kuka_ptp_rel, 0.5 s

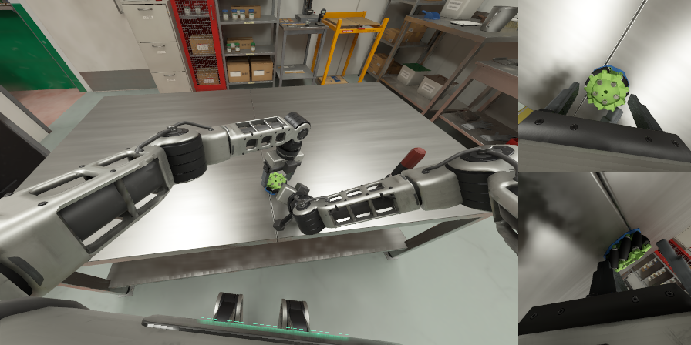R joints 73 25 -124 107 1 -70 -35, 465 -66 21, 79 12 -60, 17 90 39, 0. L joints 70 -7 -86 47 70 -91 -94, 485 -22 39, -9 15 -98, 50 -85 -17, 88. Torso joints 405. Base. Head 5 50. Camera 116 7 513, 64 6 -77, 9 -100 0

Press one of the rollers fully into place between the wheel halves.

L: PTP_REL {A1 -0.07, A2 1.74, A3 -0.49, A4 3.76, A5 -0.37, A6 -0.17, A7 -1.84}
